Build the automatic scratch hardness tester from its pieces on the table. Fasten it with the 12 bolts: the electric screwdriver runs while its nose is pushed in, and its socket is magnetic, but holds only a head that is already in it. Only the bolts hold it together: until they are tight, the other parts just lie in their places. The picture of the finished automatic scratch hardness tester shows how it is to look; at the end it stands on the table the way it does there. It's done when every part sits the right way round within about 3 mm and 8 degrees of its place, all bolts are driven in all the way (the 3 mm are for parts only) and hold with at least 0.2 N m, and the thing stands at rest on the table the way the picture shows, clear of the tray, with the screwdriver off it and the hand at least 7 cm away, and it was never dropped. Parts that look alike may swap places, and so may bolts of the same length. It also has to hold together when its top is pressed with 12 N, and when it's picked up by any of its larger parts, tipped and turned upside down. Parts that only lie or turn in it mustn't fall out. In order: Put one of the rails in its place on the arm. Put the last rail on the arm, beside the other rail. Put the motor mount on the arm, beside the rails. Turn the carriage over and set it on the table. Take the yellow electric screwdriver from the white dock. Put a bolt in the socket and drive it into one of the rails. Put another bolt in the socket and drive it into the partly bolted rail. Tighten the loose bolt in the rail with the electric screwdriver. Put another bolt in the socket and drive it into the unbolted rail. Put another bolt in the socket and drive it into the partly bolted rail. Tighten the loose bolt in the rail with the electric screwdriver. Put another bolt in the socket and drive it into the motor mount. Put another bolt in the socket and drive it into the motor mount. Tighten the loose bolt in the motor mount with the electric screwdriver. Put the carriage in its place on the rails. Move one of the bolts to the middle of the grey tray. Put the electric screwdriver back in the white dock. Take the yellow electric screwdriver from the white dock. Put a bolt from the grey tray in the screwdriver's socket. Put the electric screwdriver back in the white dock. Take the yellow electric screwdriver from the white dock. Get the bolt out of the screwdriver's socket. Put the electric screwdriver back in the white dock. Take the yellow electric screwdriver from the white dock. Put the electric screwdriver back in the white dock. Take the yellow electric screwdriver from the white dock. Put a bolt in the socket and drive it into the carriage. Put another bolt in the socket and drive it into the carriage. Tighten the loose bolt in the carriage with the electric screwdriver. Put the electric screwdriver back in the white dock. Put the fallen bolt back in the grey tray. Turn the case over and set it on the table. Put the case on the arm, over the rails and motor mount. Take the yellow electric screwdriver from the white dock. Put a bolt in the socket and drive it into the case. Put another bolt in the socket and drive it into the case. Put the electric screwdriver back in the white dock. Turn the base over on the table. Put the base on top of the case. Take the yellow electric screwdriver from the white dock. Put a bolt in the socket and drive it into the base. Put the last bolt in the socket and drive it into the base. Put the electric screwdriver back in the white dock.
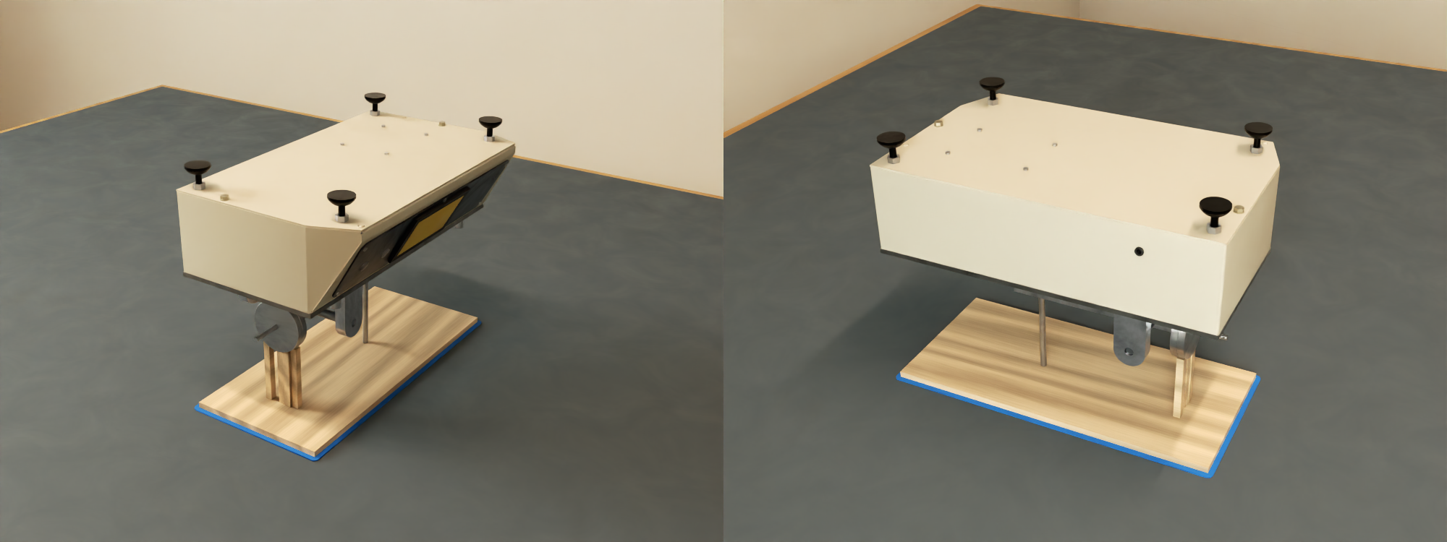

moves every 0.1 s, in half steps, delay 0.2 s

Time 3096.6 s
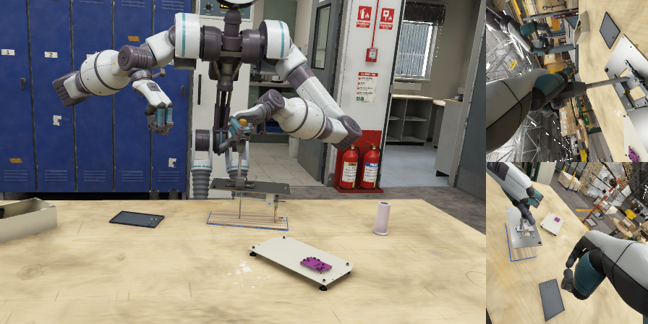C514 R434559584500600500565500424000t524546633i527571636m509554592e334537674 L504559576519540410596511525000t585382598i531457585m507455574e607567696

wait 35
L500500500
L500502500498500500500
L500504500
L500508500
L500512498498500500500
hold
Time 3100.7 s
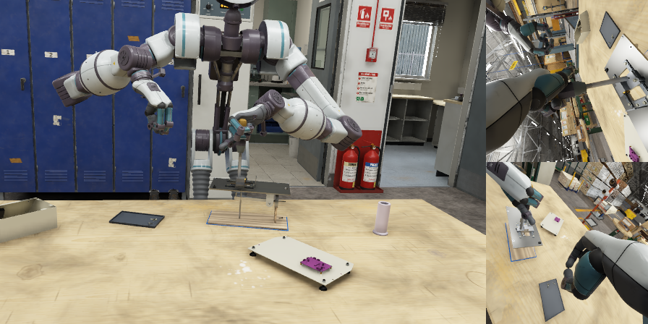C514 R434559584500600500565500424000t524546633i527571636m509554592e334537674 L504559576519539410596511525000t585382598i531457585m507455574e607568696

L502508500
L500506498
L501508496
L500508498
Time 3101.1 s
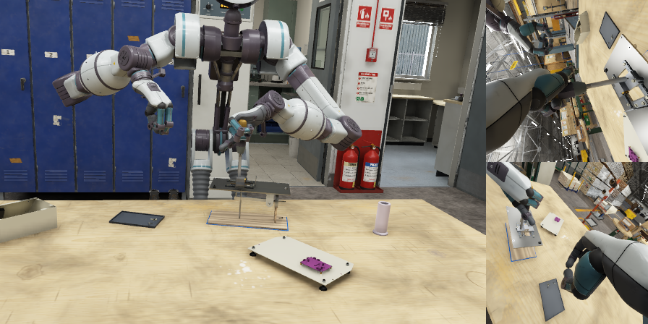C514 R434559584500600500565500424000t524546633i527571636m509554592e334537674 L504560576519540410596512525000t585382598i531457585m507455574e607568696

hold
hold
L498506498
L500506498
